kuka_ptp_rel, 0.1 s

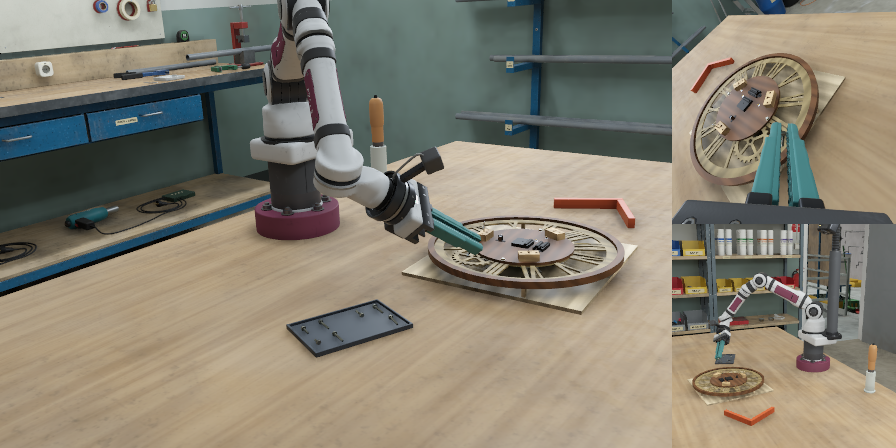R joints 36 57 86 -96 -81 -82, 460 -93 86, 37 74 -56, 58 -65 -48, 6. Camera 939 -892 428, -65 69 -31, 74 67 -6

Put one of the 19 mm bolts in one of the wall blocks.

PTP_REL {A1 -0.32, A2 0.52, A3 1.61, A4 3.74, A5 -0.98, A6 -5.27}
GRIP(0.0)
